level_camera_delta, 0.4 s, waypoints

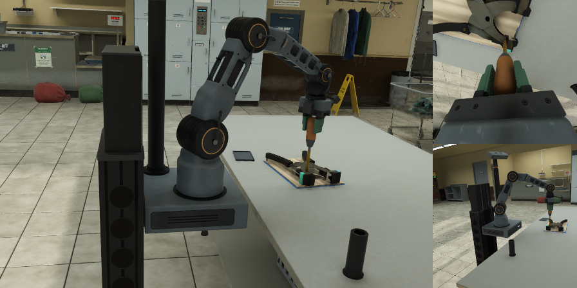R 349 360 1432, 0 100 0, 70 0 -71, 34. Base. Camera 567, 1 29 96, 100 -5 0

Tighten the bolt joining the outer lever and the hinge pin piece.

R500500500500500500490
